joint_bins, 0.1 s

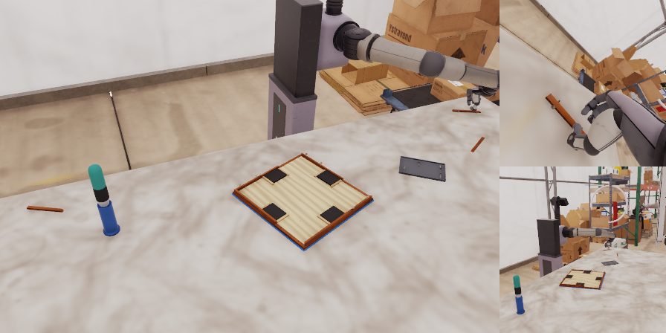R joints 95 65 64 63 -38 -64 -86, 520 -361 19, 1 2 -100, 42 91 2, 11, tips 15 23 91, 14 56 92, 5 37 62, -8 34 55. Torso joints 665. Base. Camera -856 -1493 914, 28 74 -61, 94 -35 0

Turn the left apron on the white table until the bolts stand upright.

125 127 128 127 130 130 126 33 128 128 128 128 128 128 128 128 128 128 128 128 128 128 128 128
